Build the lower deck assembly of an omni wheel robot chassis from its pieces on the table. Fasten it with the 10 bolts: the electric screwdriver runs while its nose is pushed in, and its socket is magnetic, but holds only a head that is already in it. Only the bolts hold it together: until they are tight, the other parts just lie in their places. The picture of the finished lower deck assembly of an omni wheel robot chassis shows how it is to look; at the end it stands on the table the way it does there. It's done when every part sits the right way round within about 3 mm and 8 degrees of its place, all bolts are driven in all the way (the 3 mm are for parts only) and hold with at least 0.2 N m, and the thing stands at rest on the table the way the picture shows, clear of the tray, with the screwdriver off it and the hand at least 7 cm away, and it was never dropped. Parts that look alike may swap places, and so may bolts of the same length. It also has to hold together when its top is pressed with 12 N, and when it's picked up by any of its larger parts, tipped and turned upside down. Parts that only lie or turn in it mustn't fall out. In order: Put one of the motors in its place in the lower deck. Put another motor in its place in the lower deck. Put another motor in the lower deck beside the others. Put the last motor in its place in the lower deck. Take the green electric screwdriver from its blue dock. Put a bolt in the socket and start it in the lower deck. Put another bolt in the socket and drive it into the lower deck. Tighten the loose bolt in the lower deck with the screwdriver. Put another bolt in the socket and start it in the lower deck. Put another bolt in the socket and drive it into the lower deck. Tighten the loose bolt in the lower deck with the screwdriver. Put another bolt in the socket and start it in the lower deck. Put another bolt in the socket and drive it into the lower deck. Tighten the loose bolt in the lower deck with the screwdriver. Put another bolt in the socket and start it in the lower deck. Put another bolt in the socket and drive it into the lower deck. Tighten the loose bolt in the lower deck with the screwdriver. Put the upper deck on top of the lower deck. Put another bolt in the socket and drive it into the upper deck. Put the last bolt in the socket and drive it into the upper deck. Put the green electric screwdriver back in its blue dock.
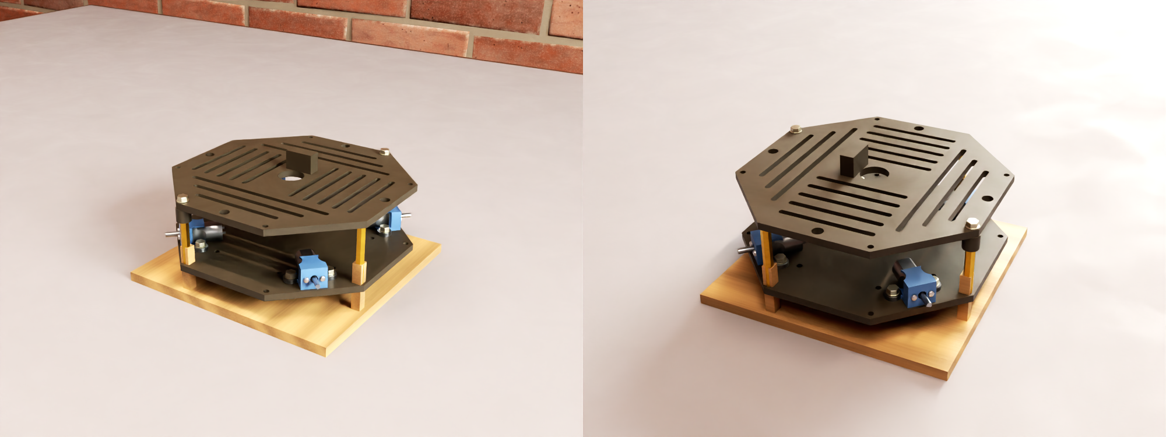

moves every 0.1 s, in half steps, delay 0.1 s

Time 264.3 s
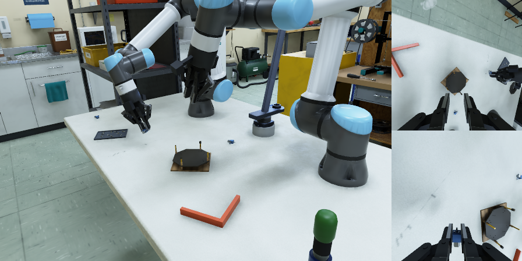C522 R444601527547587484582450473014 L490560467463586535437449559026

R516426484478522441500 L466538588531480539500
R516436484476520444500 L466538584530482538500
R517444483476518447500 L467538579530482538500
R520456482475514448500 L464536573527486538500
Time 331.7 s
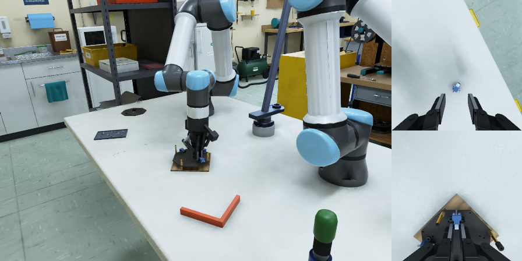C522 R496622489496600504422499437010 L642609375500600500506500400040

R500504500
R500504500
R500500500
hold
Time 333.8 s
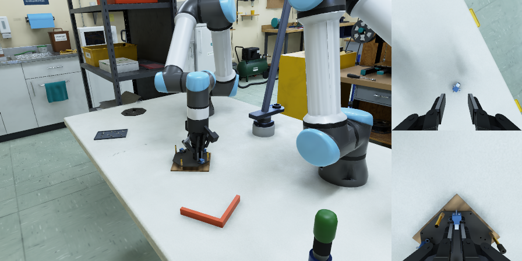C522 R496623489496600504422499437024 L642609375500600500506500400040

hold
hold
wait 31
L500500500500500500487
R500490500 L497504500500508500500
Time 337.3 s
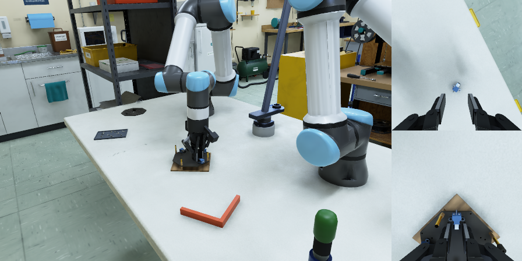C522 R496623489496600504422499437020 L642609375500600500506500400040

R500478500 L492512501500518500500
R500460500 L485522504500530500500
R499444502 L479530505500544500500
R499444502 L477536506500552500500
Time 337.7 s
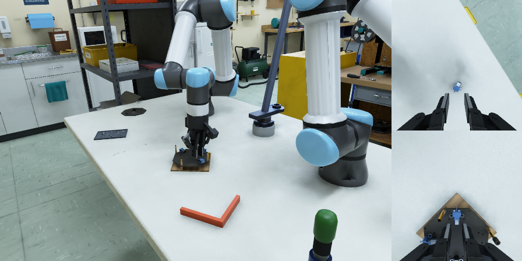C522 R496616489496600504422499437020 L639612375500600500488500401027

R500462500 L477536506500554500500
R500480500 L482530505500544500500
L488520504500532500500
L492512501500518500500
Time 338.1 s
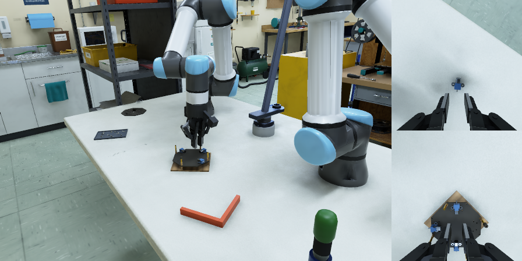C522 R496609489496600504422499437020 L635619376500600501453500412027

hold
hold
hold
hold
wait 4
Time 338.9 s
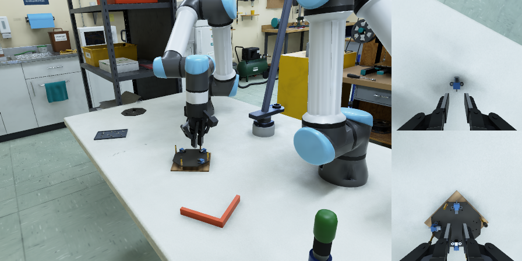C522 R496609489496600504422499437020 L634620376500600500449500414027

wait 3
L500500500500500500503
L500506500
L500516500500500500494
L500524500
L500528503
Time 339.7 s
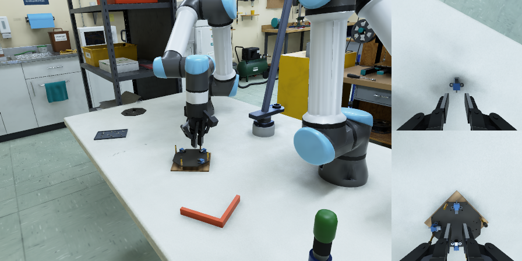C522 R496609489496600504422499437020 L634622376500600500449500414026

L500528503
L500524500
L498514499
L500506500
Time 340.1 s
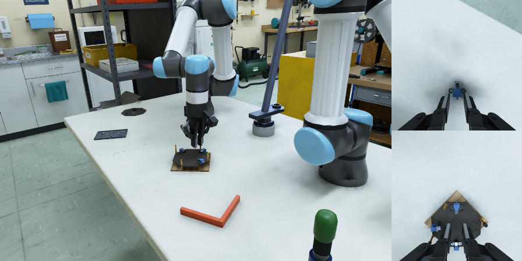C522 R496609489496600504422499437020 L634628376500600501449500414025

hold
L500500500
L500500500500500500474
hold
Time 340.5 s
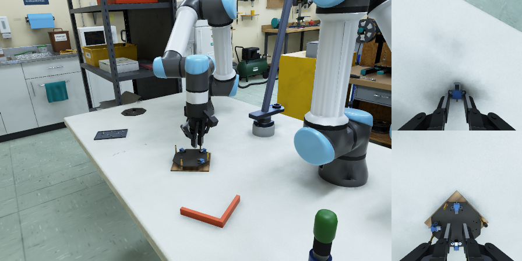C522 R496609489496600504422499437020 L634628376500600500449500414025

L500500500
hold
hold
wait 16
R500500500500500500507
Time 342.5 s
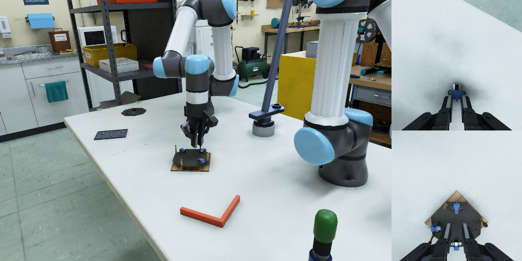C522 R496609489496600504422499437020 L634628376500600500449500414014

R496490502 L500488500
R489476505 L498472499
R482464509495492507500 L493448503
R476456513488482514500 L482428509
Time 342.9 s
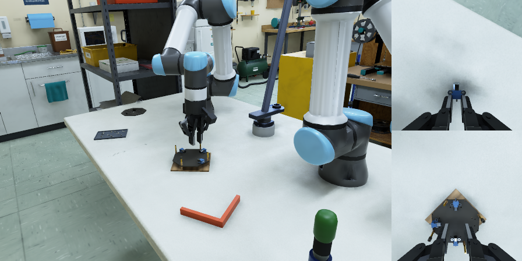C522 R493603491492600501425495434027 L633620377500600500449500414014

R473452515478470521500 L469414517500502500500
R471454514470460525500 L458414525499506502500
R471456514466456525500 L443428533497516505500
R471456514462454523500 L425448541492528509500
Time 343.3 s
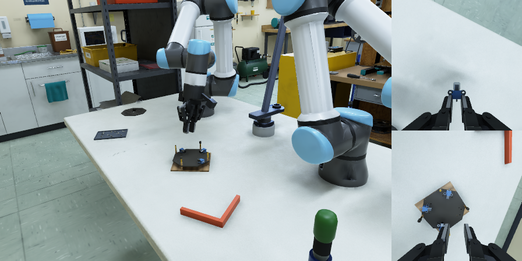C522 R487594494480595478447471421027 L624605382499600498444497417014

R472456512459454520500 L415468545489538512500
R472456512457456516500 L409480546487544515500
R474456513458456512500 L408486548487546518500
R474456513457454509500 L407484550489546519500
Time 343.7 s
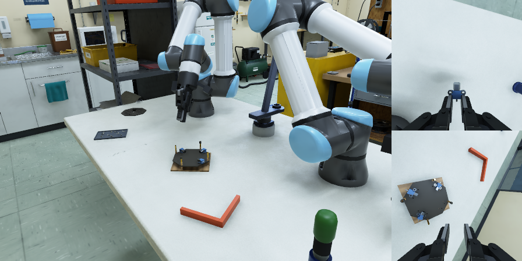C522 R481584497482581444480441422027 L605599392487599490422484439014

R474456513455454505500 L407484550491548520500
R473456511453456501500 L406484551491548520500
R480466498453462497500 L405484549494548523500
R487482481455468495500 L405484549497548522500
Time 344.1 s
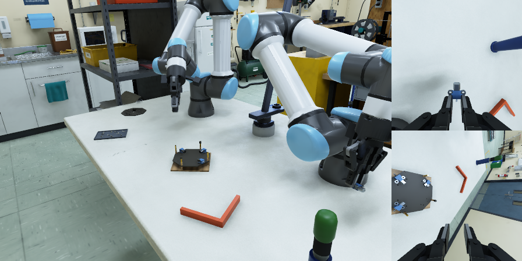C522 R476575499503557418504418444027 L585596403470595490410468471014

R496506461457480495500 L407484550498548523500
R503526443461490493500 L407484553498548523500
R508532447467496492500 L407484553501548523500
R507526461475498495500 L406484551503548524500
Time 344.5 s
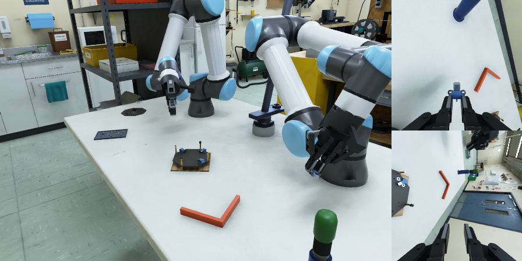C522 R476578489512532406505405468027 L565592414455589502411455505014

R504516476485498497500 L407484553506548523500
L409484554506546523500
L409484554508546523500
L409484554510548521500
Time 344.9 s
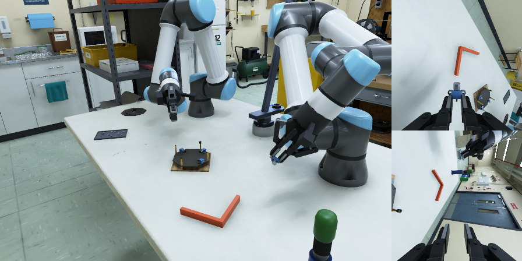C522 R477579486513526404505404474027 L545589426446581524426441532014

L409486554511546522500
L409486554514546522500
L410484552515546520500
L410484552516546516500
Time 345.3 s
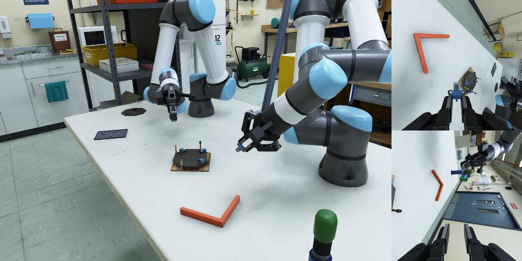C522 R477579486513526404504403474027 L525585438449570550450428548014

L410484552517546514500
L410484552519546515500
L410486552522546513500
L412488556526546511500
